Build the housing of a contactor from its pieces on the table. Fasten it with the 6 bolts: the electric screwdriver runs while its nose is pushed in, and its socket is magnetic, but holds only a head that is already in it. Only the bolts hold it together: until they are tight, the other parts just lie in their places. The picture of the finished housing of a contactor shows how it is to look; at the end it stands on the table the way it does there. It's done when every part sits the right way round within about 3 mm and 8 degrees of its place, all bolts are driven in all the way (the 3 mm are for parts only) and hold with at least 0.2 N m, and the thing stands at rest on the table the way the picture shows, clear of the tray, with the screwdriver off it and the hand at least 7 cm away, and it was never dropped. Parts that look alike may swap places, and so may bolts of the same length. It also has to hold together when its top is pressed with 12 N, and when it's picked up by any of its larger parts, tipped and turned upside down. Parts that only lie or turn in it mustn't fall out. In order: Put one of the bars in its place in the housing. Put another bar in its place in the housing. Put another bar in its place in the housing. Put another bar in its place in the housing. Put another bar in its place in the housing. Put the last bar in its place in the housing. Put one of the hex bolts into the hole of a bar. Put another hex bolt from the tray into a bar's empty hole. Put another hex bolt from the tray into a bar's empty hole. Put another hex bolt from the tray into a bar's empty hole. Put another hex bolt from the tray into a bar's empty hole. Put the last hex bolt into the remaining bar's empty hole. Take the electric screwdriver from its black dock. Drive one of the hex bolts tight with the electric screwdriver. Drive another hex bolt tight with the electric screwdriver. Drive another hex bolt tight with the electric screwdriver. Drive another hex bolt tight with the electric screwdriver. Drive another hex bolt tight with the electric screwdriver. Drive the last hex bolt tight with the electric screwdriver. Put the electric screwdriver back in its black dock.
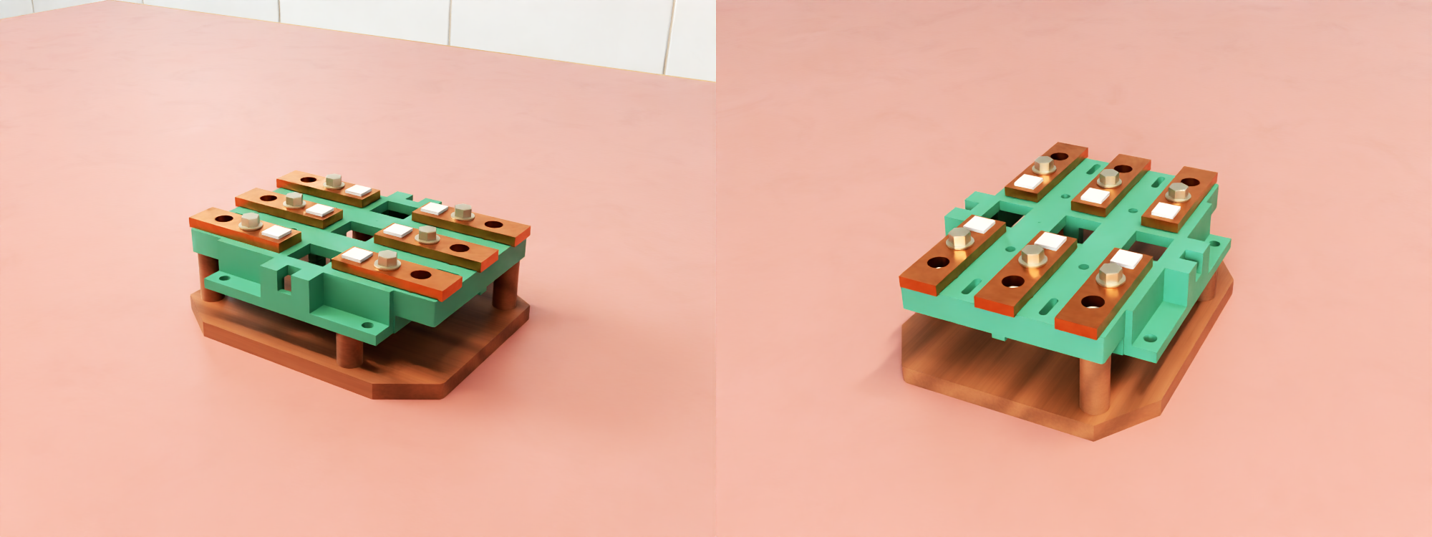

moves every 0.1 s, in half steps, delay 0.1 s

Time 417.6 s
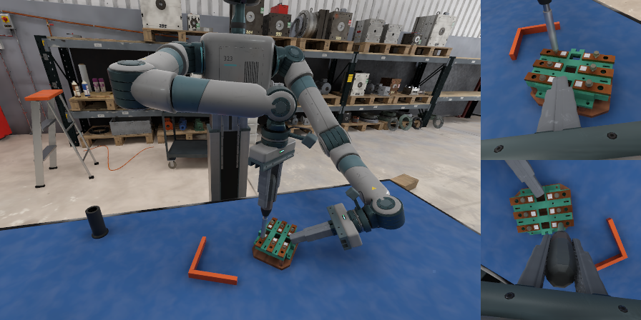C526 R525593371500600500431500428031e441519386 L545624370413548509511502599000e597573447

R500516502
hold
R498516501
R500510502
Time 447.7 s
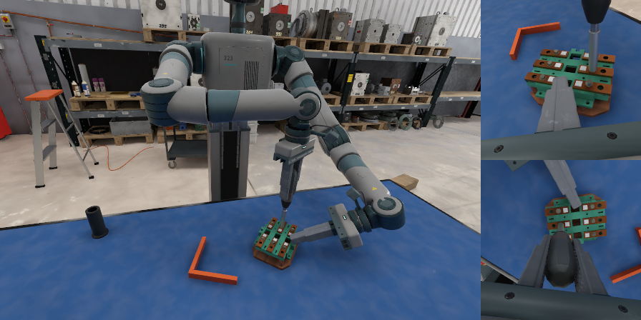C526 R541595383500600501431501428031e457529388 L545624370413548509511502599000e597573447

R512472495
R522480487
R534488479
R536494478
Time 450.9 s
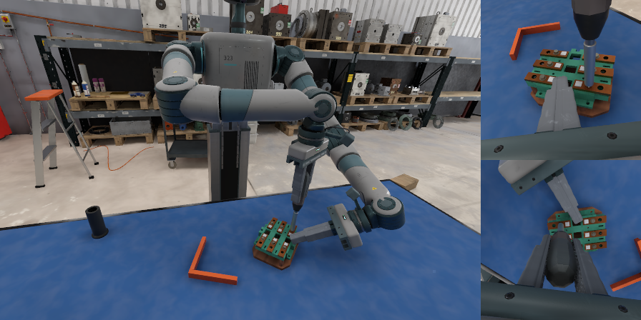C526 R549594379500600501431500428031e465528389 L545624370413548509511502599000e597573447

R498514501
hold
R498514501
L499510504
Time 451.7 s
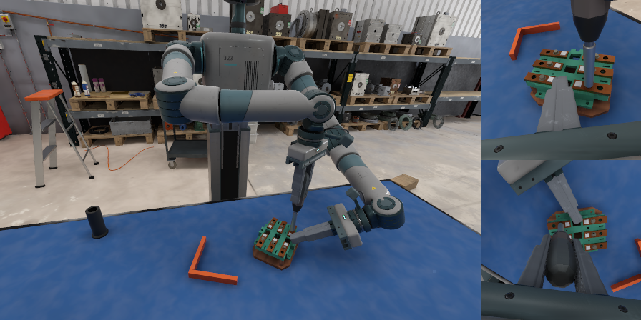C526 R549595379500600501431501428031e465528390 L545624370413548509511502599000e597573447

R498514501
R498516501
hold
hold
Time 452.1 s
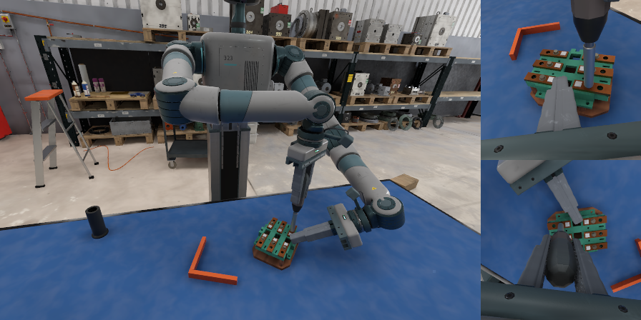C526 R549595379500600501431501428031e465528390 L545624370413548509511502599000e597573447

hold
hold
hold
hold
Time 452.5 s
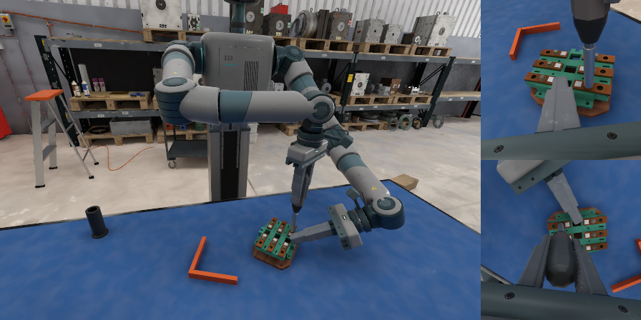C526 R549595379500600501431501428031e465529390 L545624370413548509511502599000e597573447

hold
R498514501
hold
hold
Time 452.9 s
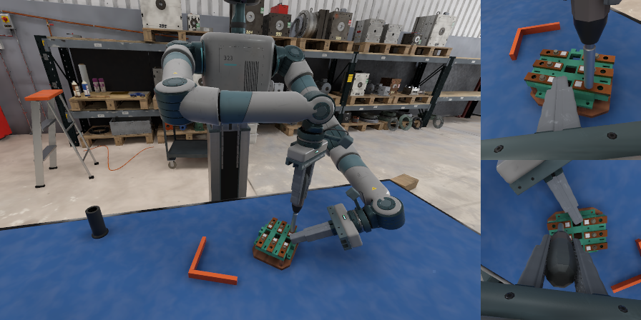C526 R549596379500600501431501428031e465529390 L545624370413548509511502599000e597573447

hold
hold
hold
hold
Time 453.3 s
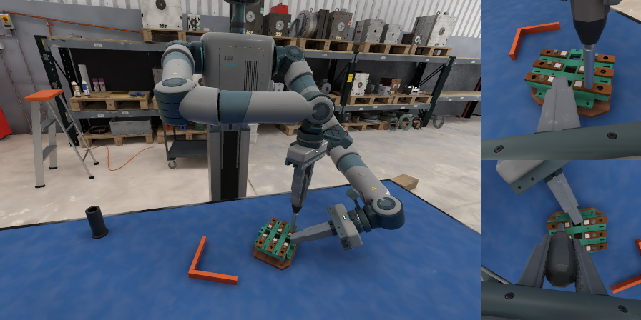C526 R549596379501600501431501428031e465529390 L545624370413548509511502599000e597573447

hold
Re500492498
hold
hold
hold
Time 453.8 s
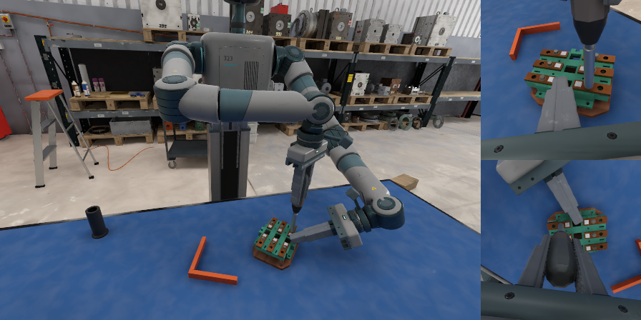C526 R549596379501600501431501428031e465527389 L545624370413548509511502599000e597573447

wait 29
R500508502
R500502502
R500486502
R500462502
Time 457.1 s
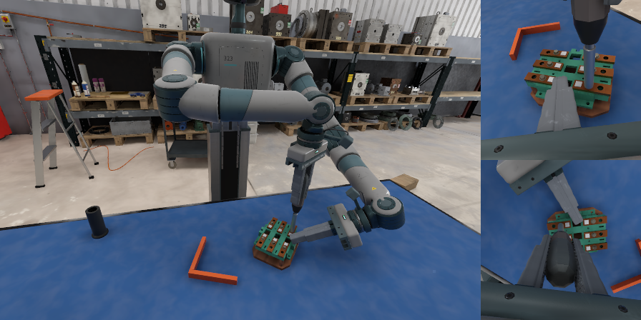C526 R549595379500600501431501428031e465527389 L545624370413548509511502599000e597573447

R495438503
R487410503 L501508506
R466400504
R437404503
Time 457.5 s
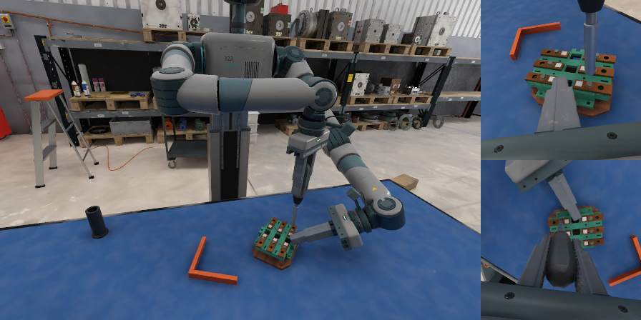C526 R548586379501600500430501428031e464522388 L545624369413548509511502599000e597573447

R411418503
R388434503
R373450504 L499510506
R363462506
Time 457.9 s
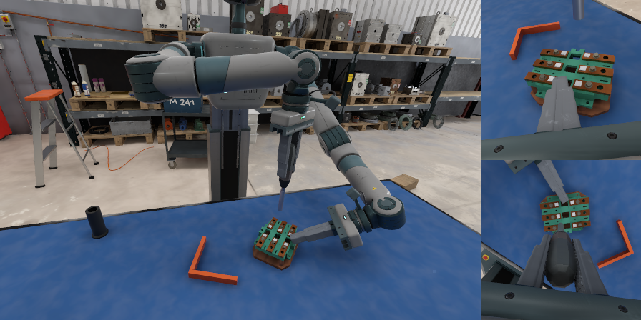C526 R534573380501600500431501428031e452515386 L545624370413548509511502599000e597573447

R359470505 L499510506
R358476507
R356480506
R354482508
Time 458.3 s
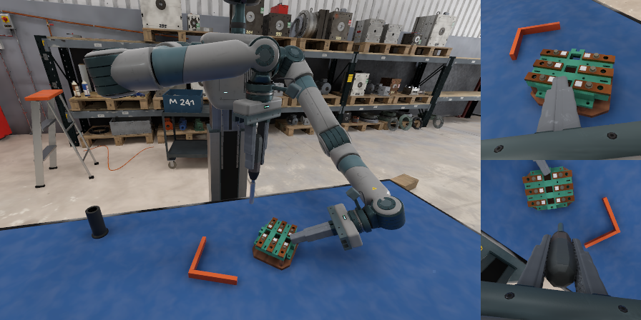C526 R512569380501600500431501428031e431513386 L545624370413548509511502599000e597573447

R354486508
R356488508
R358490507
R358492507
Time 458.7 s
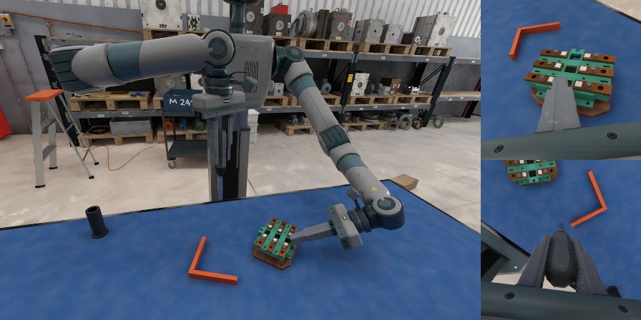C526 R489566381501600500431501428031e408512391 L545624370413548509511502599000e597573447

R358494507e371494565
R358494507 Le495498497
R361492505
R363494504
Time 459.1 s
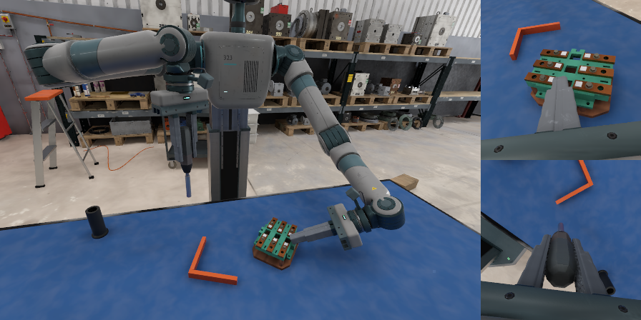C526 R466566382501600501431501428031e387512401 L545624370413548509511502599000e597572447

R364494502e395490585
R361496503
R359498505
R358500507
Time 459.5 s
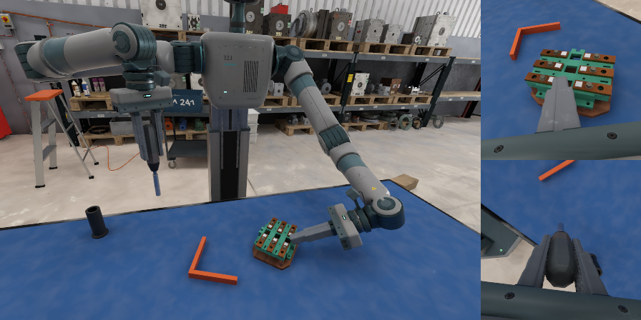C526 R443566382501600501431501428031e369510415 L545624370413548509511501599000e597573447

R360502507
R362504508
R362510509
R364514510
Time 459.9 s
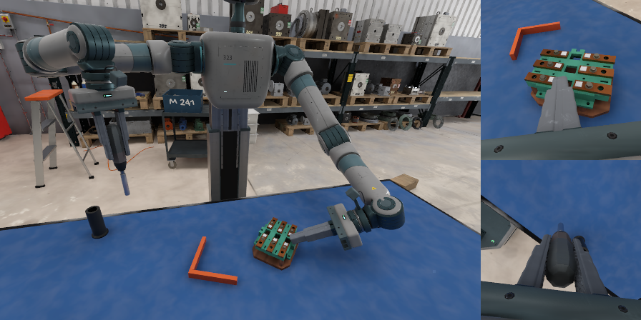C526 R420567383501600501431501428031e355509432 L545624370413548509511502599000e597572447

R371520507
R384530504
R404536503
R431542504
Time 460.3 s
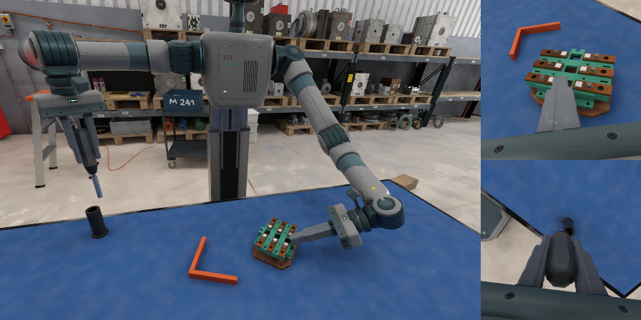C526 R400571384501600501431502428031e346508447 L545624370413548509511502599000e597572447

R458536504
R479528503
R491516502
R498506501
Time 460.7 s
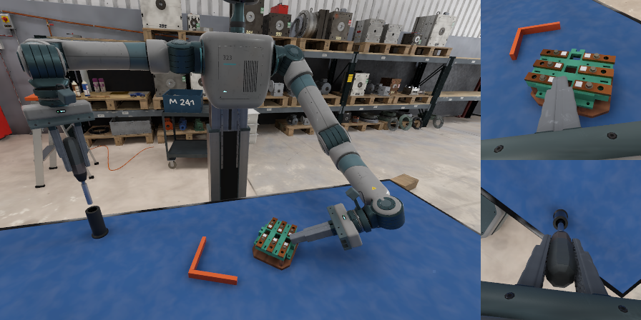C526 R392577384501600501431501428031e343507453 L545624370413548509511502599000e597572446

hold
L501508506
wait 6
L501510506
hold
